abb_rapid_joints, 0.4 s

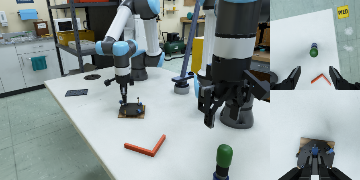R joints 36 24 99 116 92 -113, 450 18 853, -6 -10 -99, -51 -86 11, 10. L joints -39 0 99 99 90 40, 524 626 1046, 0 -1 -100, 98 -19 0, 71. Camera 917 860 1295, -50 -78 -38, -83 55 -5
T_ROB_R: MoveAbsJ [36.0,23.5,98.9,116.2,92.1,-113.3], vmax, fine, tool0;
T_ROB_R: g_MoveTo 10.4;
T_ROB_L: MoveAbsJ [-39.5,0.4,98.7,99.0,89.7,39.6], vmax, fine, tool0;
T_ROB_L: g_MoveTo 70.8;

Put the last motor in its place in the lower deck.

T_ROB_R: MoveAbsJ [36.1,24.0,103.7,126.6,90.6,-141.1], vmax, fine, tool0;
T_ROB_R: g_MoveTo 0.0;
T_ROB_L: MoveAbsJ [-41.2,1.1,97.3,98.5,90.0,43.6], vmax, fine, tool0;
